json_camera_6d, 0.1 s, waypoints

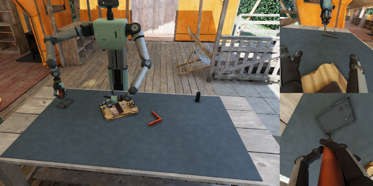R -711 36 1612, 0 89 46, 75 -30 59, 24, tips 0 -13 143, 23 -8 143, 0 29 148, -23 -1 145. L -333 70 1620, -97 13 19, 10 -51 85, 126, tips 0 76 145, 23 -102 130, 0 -74 147, -23 -102 129. Base. Camera 987, 0 -86 -52
{"right": {"position": [-0.711, 0.036, 1.612], "rotation": [-0.665, -0.343, 0.663, 0.746, -0.301, 0.594], "gripper": 0.024, "thumb": [0.000, -0.013, 0.143], "index": [0.023, -0.008, 0.143], "middle": [0.000, 0.029, 0.148], "ring": [-0.023, -0.001, 0.145]}, "left": {"position": [-0.333, 0.070, 1.620], "rotation": [-0.212, -0.847, -0.487, 0.096, -0.514, 0.852], "gripper": 0.126, "thumb": [0.000, 0.076, 0.145], "index": [0.023, -0.102, 0.130], "middle": [0.000, -0.074, 0.147], "ring": [-0.023, -0.102, 0.129]}, "base": [0.000, 0.000, 0.000]}

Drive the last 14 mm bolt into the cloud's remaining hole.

{"right": {"position": [-0.711, 0.035, 1.610], "rotation": [-0.757, -0.304, 0.578, 0.654, -0.350, 0.671], "gripper": 0.009, "thumb": [0.000, 0.013, 0.125], "index": [0.023, -0.006, 0.144], "middle": [0.000, -0.002, 0.136], "ring": [-0.023, -0.004, 0.144]}, "left": {"position": [-0.333, 0.070, 1.619], "rotation": [-0.213, -0.848, -0.486, 0.096, -0.513, 0.853], "gripper": 0.126, "thumb": [0.000, 0.076, 0.145], "index": [0.023, -0.103, 0.128], "middle": [0.000, -0.074, 0.147], "ring": [-0.023, -0.102, 0.129]}, "base": [0.000, -0.001, 0.000]}
